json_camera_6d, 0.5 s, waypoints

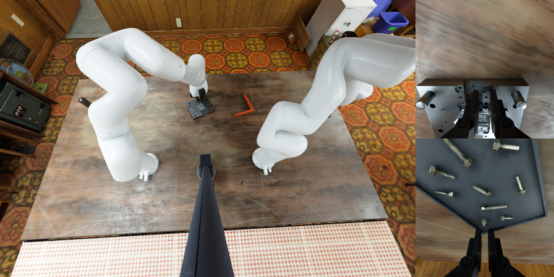R 674 -232 884, -9 -6 99, -98 19 -8, 9. L -52 -261 891, 0 37 93, 91 -39 16, 15. Camera 782, 0 -36 -93
{"right": {"position": [0.674, -0.232, 0.884], "rotation": [0.187, 0.980, 0.072, -0.978, 0.192, -0.076], "gripper": 0.009}, "left": {"position": [-0.052, -0.261, 0.891], "rotation": [-0.422, -0.843, 0.333, 0.907, -0.390, 0.160], "gripper": 0.015}}

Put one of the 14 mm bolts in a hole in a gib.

{"right": {"position": [0.673, -0.229, 0.891], "rotation": [0.200, 0.977, 0.073, -0.975, 0.205, -0.081], "gripper": 0.009}, "left": {"position": [-0.051, -0.261, 0.892], "rotation": [-0.422, -0.843, 0.334, 0.907, -0.390, 0.160], "gripper": 0.016}}
